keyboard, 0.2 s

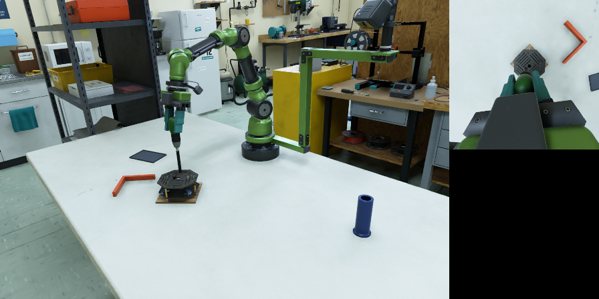R -191 335 1017, -16 97 -20, -77 0 64, 36. Camera 590, -2 38 92, 100 6 0

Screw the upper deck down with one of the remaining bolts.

> a34 r9 w20 q3 x35
